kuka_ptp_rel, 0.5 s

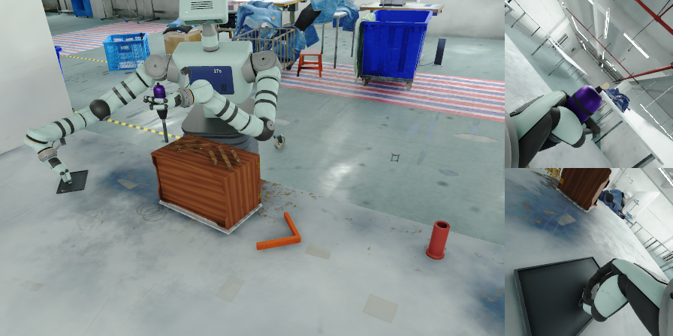R joints 38 55 2 51 118 -103 -37, 524 -494 0, -10 10 -99, 65 76 1, 0, tips 15 34 89, 16 45 91, 5 38 53. L joints 63 13 -25 102 26 -55 135, 604 -95 365, 26 -96 9, -96 -26 5, 0, tips 11 -38 96, 17 -26 97, 5 -37 69. Torso joints 180. Base. Camera 1683 390 750, -86 -13 -49, -13 99 -4

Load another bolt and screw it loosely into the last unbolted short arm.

R: PTP_REL {A1 5.23, A2 -0.44, A3 -1.33, A4 -8.04, A5 1.85, A6 -6.69, A7 -6.54}
R: GRIP(0.5)
R: SET_thumb({thumb_x -1.0, thumb_y -6.4, thumb_z 2.4})
R: SET_index({index_x -1.0, index_y 5.4, index_z 1.6})
L: PTP_REL {A1 -0.01, A2 -0.01, A3 0.00, A4 0.07, A5 -0.01, A6 -0.06, A7 0.02}
